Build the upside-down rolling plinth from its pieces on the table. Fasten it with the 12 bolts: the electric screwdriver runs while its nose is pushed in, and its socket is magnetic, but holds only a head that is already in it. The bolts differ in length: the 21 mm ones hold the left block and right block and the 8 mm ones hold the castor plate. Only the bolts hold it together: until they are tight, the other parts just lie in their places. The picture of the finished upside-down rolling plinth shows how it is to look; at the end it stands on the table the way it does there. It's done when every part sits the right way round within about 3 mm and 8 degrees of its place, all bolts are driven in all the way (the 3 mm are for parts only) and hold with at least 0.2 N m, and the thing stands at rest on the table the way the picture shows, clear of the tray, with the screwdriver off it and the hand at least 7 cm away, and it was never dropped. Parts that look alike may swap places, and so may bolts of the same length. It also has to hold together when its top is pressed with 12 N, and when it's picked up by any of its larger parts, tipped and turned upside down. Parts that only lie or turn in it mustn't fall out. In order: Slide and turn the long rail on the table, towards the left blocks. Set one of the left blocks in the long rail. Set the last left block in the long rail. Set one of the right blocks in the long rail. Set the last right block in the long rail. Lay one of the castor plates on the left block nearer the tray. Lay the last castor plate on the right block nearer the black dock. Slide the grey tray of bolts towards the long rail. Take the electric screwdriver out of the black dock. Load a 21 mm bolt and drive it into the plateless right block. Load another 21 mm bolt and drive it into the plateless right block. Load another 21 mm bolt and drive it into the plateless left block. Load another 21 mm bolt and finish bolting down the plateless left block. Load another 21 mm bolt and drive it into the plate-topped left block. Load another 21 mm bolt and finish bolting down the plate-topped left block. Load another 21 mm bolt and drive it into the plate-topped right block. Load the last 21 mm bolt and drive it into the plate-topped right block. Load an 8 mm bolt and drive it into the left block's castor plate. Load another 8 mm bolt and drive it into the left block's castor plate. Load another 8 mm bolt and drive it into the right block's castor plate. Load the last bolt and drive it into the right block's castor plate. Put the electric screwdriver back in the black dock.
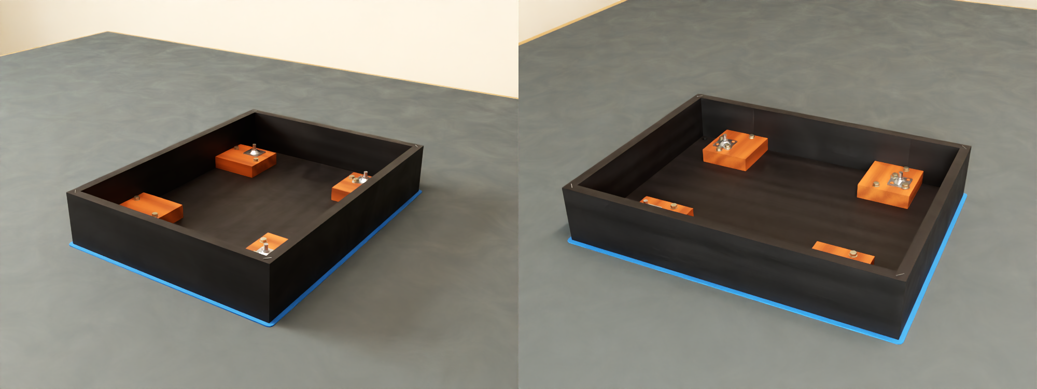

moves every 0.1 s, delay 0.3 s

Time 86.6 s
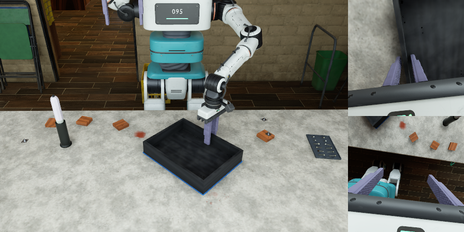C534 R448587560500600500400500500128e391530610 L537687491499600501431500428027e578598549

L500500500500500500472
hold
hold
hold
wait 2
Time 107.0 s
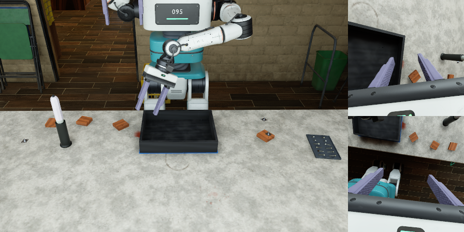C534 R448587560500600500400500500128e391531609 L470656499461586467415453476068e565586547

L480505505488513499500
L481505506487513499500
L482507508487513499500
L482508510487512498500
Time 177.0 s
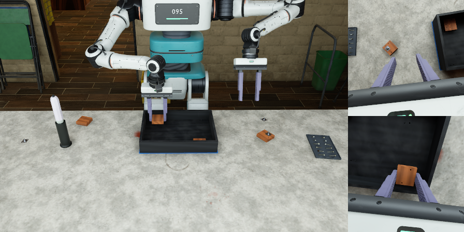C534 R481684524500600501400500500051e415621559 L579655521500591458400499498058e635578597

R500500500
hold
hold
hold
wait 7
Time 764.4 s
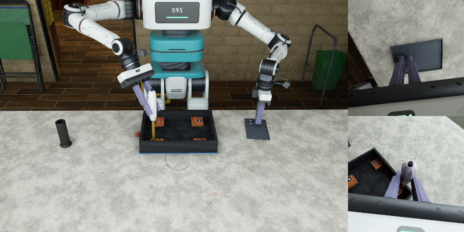C534 R482644479544577453426500432028e397579561 L595687526499600500488500401009e625620594

hold
hold
hold
hold
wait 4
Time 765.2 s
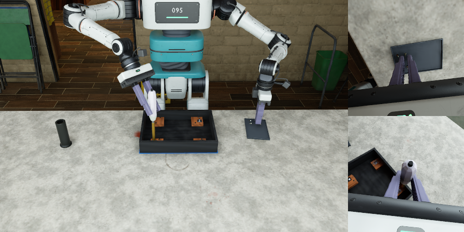C534 R482644479544577453426500432028e397579561 L595687526499600500488500401009e625620594

hold
hold
hold
hold
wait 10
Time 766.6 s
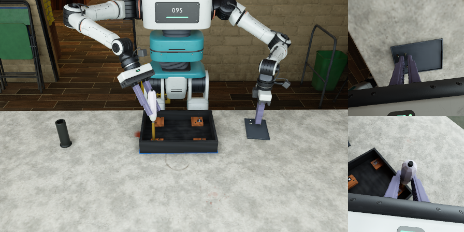C534 R482644479544577453426500432028e397579561 L595687526499600500488500401009e625620594

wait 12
R500500500 L500501500500501500500
R500500499 L500501501500502500500
R500500498 L500502501500503500500
R501500499 L500502500500503500500
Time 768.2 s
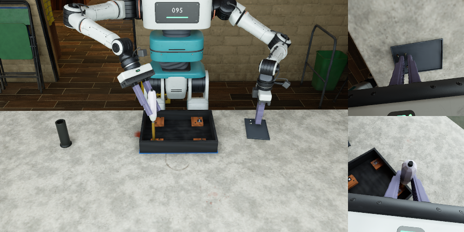C534 R482644479544577453426500432028e397579561 L595687526499600500488500401009e625620594

R501501500 L500502500500502500500
R500502500e501498500 L500502500500502500500
R500503500 L500503501500502500500
R500501501 L500503501
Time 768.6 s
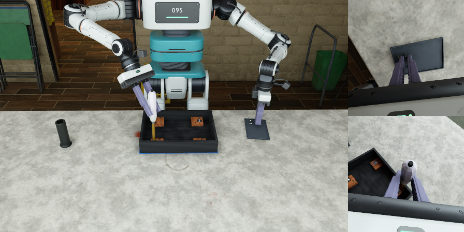C534 R482644479544577453426500432028e397579560 L595688526499600500483500401009e625620594

R500500501 L500503500
R500501500 L500504500
R500502500
R500503500
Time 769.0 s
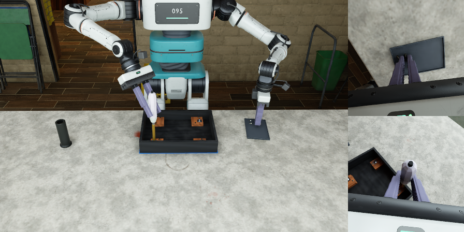C534 R482645479544577453426500432028e397579560 L595689527499600500482500402009e625621595

hold
hold
L500500500500500500490
hold
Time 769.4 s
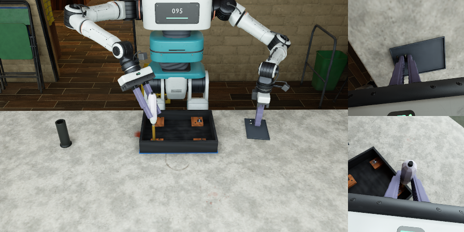C534 R482647479544577453426500432028e397579560 L595689527499600500482500402009e625622595

hold
hold
hold
hold
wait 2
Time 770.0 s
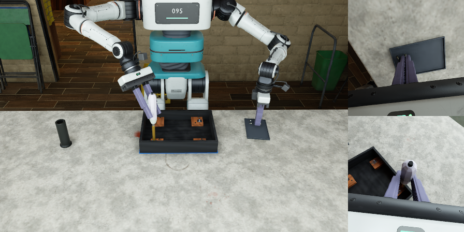C534 R482647479544577453426500432028e397580560 L595689527499600500482500402002e625622595

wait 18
R500500500 L500495500
R500502501 L500487500
R500504501 L499484500500496501500
R500506500 L496489500500490504500
R500506500 L493494500500486506500
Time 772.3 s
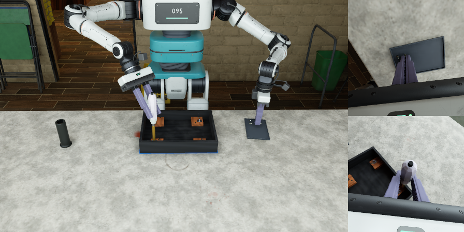C534 R482647479544577453426500432028e397580560 L594688527499600500482500402002e625621595

R500506501 L493497500500483506500
R499507501 L493497499501482507500
R499510501 L493498498501483507500e501498504
R499510501 L492498499502483507500
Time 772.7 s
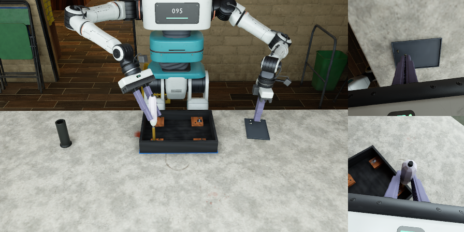C534 R482649479544577453426500432028e398581560 L592683527493600499498499400002e626620595

L492498499502483507500
L492498498502483507500
R499508500 L493498499503483507500
L493498499504483507500
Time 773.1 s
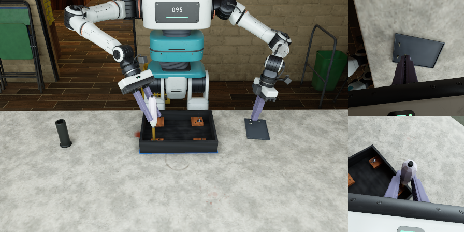C534 R482650479544576452427500432028e398581560 L589682526483598498525503403002e626620597

L493498499504483507500
L492498499504483507500
R499508500 L493497499504483507500
L493497499505484507500
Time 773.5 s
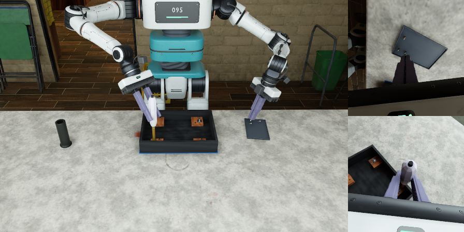C534 R482650479544576453427500432028e398581560 L586681526473596497549511414002e627621598

R499508501 L492497499506484508500
L492498499506484508500
R499508500 L493498499506484507500
L493497499507485507500
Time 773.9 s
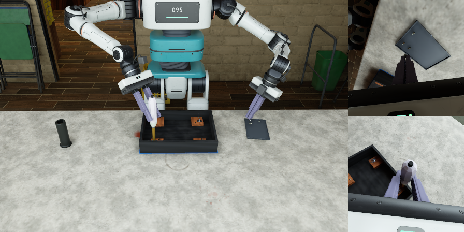C534 R482650479544576453427500432028e398581560 L582680526463593495568523430002e627622600

L492497498507485507500
L493498499507484508500
R500508500 L493498499508485508500
L493497499509485507500
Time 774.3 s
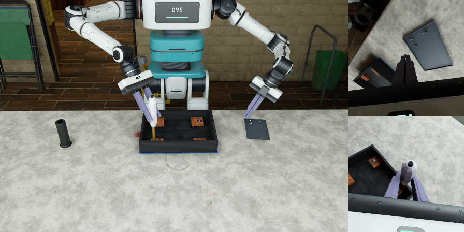C534 R482650479544576453427500432028e398581560 L579678526454589494579538452002e627623601

R499508500 L493497499509485507500
L493497499509486508500
R499508501 L493497498509486508500
L493497499510486508500
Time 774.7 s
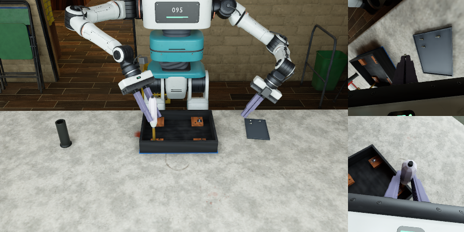C534 R482650479544577453427500432028e398581559 L576677526446584493583552477002e626625602

L492497500510487508500
R499508500 L493497499510487508500
L493497498511487508500
L493497499511487508500
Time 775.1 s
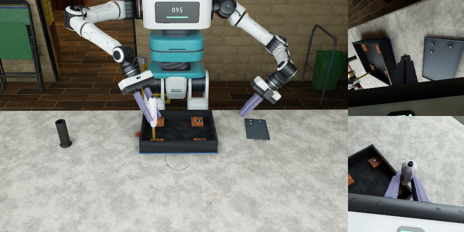C534 R482651479544576452427500432028e398581560 L572676525437577492577563504002e626626604

L493498499511488508500
L493497499512488508500
L493496499512488508500
L493497499512489508500
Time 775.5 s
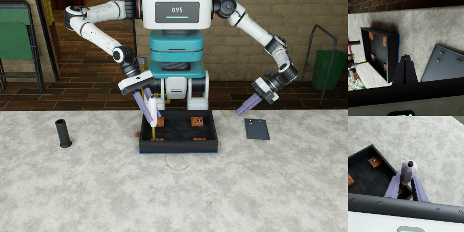C534 R482651479544576453427500432028e398581559 L569674525430571491566569529002e625628604

R500508501 L493497499513489508500
L493497499513489508500
L493497499513490508500
L493497499514490508500
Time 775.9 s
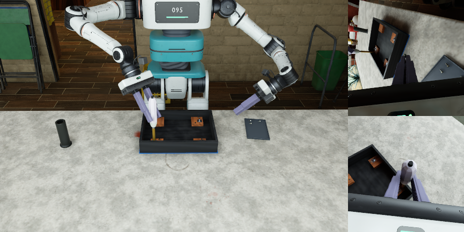C534 R482651479544576453427500432028e398581559 L566672525423563490549569553002e624629605

L494496498514490508500
L494497498514491508500e500501500
L493497499514491508500
R499507500 L494496499514491508500
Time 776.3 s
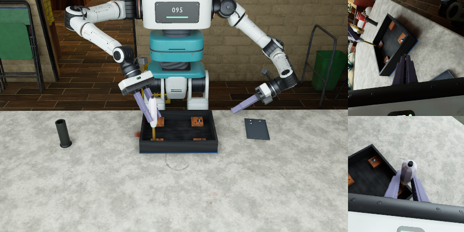C534 R482651479544576452427500432028e398581559 L563671524417555490531560574002e623631605

L494496499514492509500
L493497499515493509500
L493497499516493508500
L494497499515493508500
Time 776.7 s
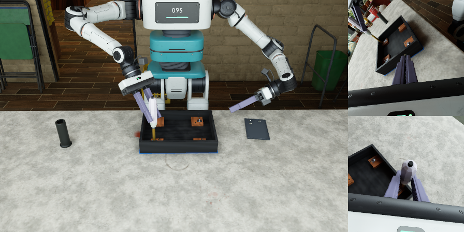C534 R482651479544576453427500432028e398581559 L560669524412546489513545588002e623632605

L494496499515493508500
L494496499515494508500
L494497499515495508500
L492497499513496507500
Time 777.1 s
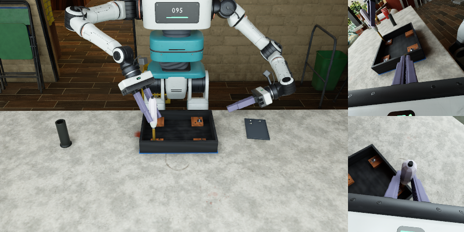C534 R482651479544576453427500432028e398581559 L557667523408537489498524597002e621634605

L489498498509497505500
L487500498505498503500
L487500498
L490500499
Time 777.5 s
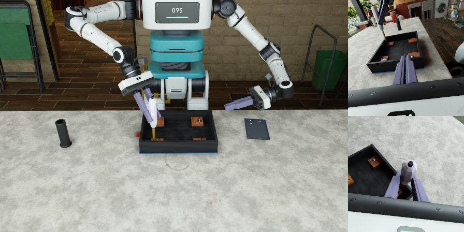C534 R482651479544576453427500432028e398581559 L554665523405528489489501599002e619636604

L494500499
L497501499
R499506501500501500500
hold
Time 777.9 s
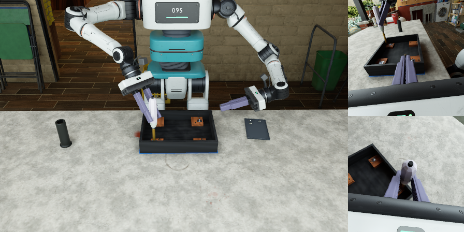C534 R482651479544576453427500432028e398582559 L549665522404527489488499599002e618637604

hold
R500507500
hold
hold
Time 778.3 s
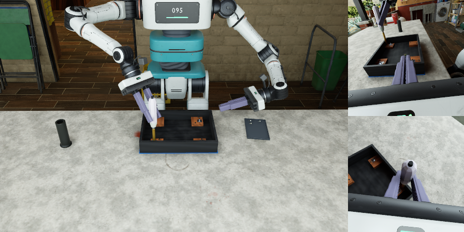C534 R482651479544576452426500432028e397581560 L549665522404527489488499599002e618637604

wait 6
R499504500
R499496500
R501487501
R504473503
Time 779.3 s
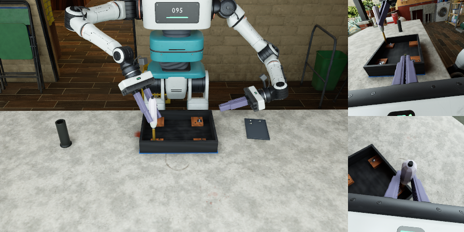C534 R482651479544576452426500432028e398581560 L549665522404527489488499599002e618637604

R510463507500498500500
R523471514500495500500
R536482521501493500500
R541486524500493501500e517487491
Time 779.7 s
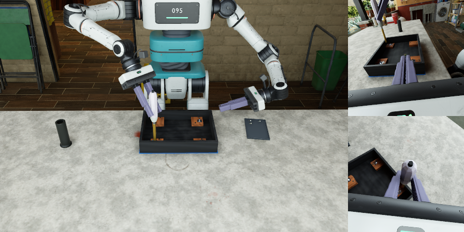C534 R483643480544576453426500432028e397579560 L549665522404527489488499599002e618637604

R542488526500493500500
R542489526500492500500
R542490526500492500500 L499500500
R542489525500492500500
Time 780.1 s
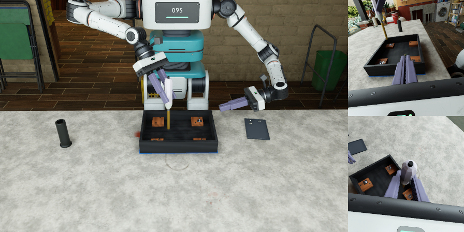C534 R499635489547577457434499425028e402573558 L549665522404527489488499599002e618637604

R543488525500492499500e525490491
R542489525500492499500
R542490525500492500500
R542489525500493499500
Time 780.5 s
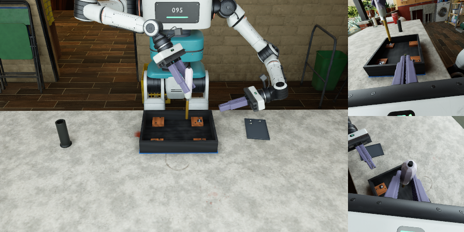C534 R518630501552577464443500418028e411570554 L549665522404527489488499599002e617637604

R541488525500493499500
R538490523500493499500
R533492520500494499500
R525495516499495499500
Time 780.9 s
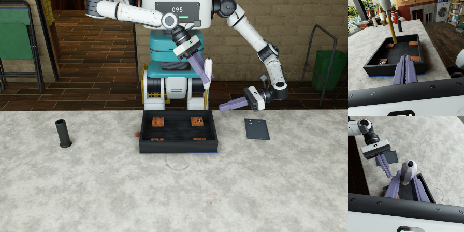C534 R539625513557577471454500411028e427566549 L549665522404527489488499599002e617637604

R517498510499496499500
R508503505
R502506502
R500506501e502499501
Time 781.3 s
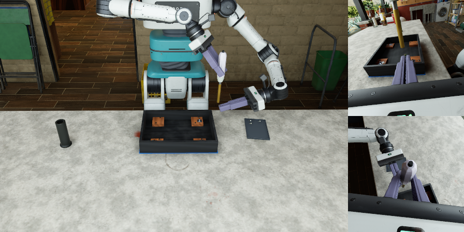C534 R550623520559576475461500408028e435565549 L549665522404527489488499599002e617637604

R500504501
hold
hold
hold
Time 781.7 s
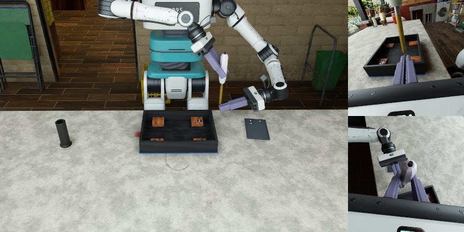C534 R552626521560576475462500408028e436566548 L549666522404527489488499599002e617637604

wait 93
R500501500
R500502500
R500503500
R500502500
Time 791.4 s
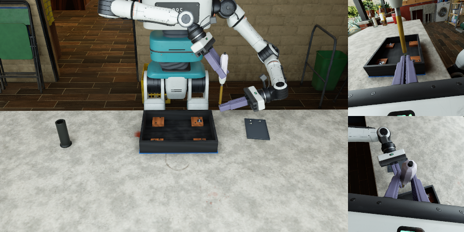C534 R552626521560576475462500408028e436566548 L549665522404527489488499599002e618637604

R499502500
R499502500
R500502500
R500501500500502500500 L500499500500498500500
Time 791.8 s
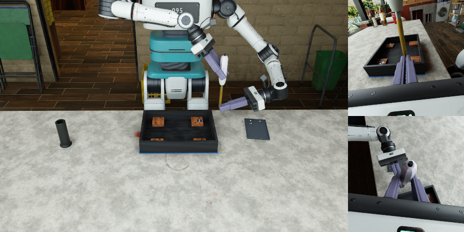C534 R552627521560576475462500408028e437567548 L549665522404527489488499599002e618637604

R500500499500506500500 L500499500500495500500
R500499499500509500500 L500498500500491501500
R500499499500513500500 L500499500500487501500
R499500499500516500500 L500499500500485500500
